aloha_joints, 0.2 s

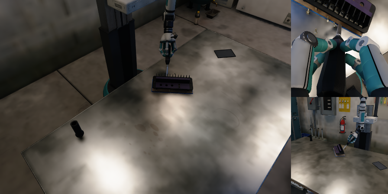R joints -18 50 134 -118 41 -57, 461 -25 135, 42 -48 -77, -90 -31 -30, 26, tips 0 -22 143, 15 -5 143, 5 17 142, -19 15 144, -25 -11 145. Torso joints 832. Base. Camera 1103 -917 973, -45 47 -76, 73 69 -1
[-0.309, 0.875, 2.332, -2.052, 0.716, -0.987, 0.16, 0.000, -0.022, 0.143, 0.015, -0.005, 0.143, 0.005, 0.017, 0.142, -0.019, 0.015, 0.144, -0.025, -0.011, 0.145, 0.832, 0.000, 0.000, 0.000]

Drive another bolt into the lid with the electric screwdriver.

[-0.309, 0.889, 2.325, -2.059, 0.720, -0.977, 0.07, -0.003, 0.002, 0.127, -0.012, 0.003, 0.124, -0.005, -0.008, 0.124, 0.002, -0.019, 0.113, 0.013, 0.007, 0.113, 0.832, 0.000, 0.000, 0.000]
